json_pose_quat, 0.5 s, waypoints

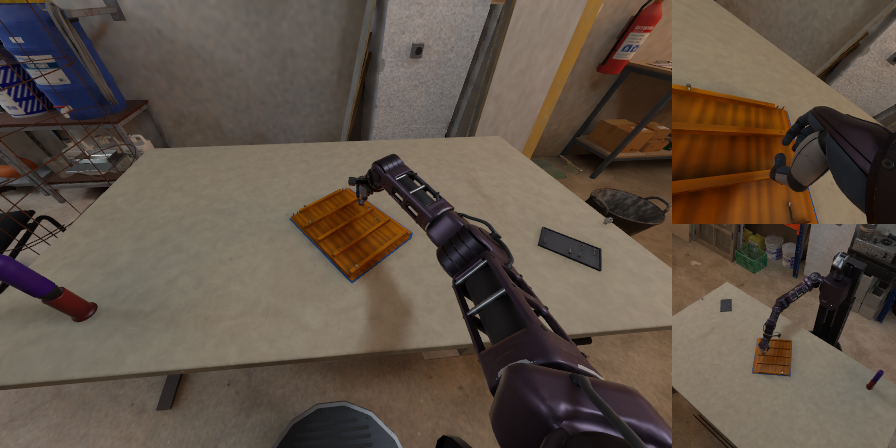R 692 -131 71, 0 18 -98, 100 -1 0, 6, tips 14 26 90, 15 52 92, 5 36 62, -8 34 55, -18 33 50. Base. Head -5 45. Camera 132 -7 544, 70 -6 -71, -9 -100 0
{"arm": {"position": [0.692, -0.131, 0.071], "rotation": [0.061, -0.708, -0.701, -0.063], "gripper": 0.006, "thumb": [0.014, 0.026, 0.090], "index": [0.015, 0.052, 0.092], "middle": [0.005, 0.036, 0.062], "ring": [-0.008, 0.034, 0.055], "little": [-0.018, 0.033, 0.050]}, "base": [0.000, 0.000, 0.000], "head": [-0.091, 0.794]}

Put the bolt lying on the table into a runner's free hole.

{"arm": {"position": [0.692, -0.132, 0.071], "rotation": [0.062, -0.707, -0.701, -0.064], "gripper": 0.005, "index": [0.016, 0.052, 0.092], "middle": [0.005, 0.037, 0.062]}, "base": [0.003, 0.021, -0.024]}
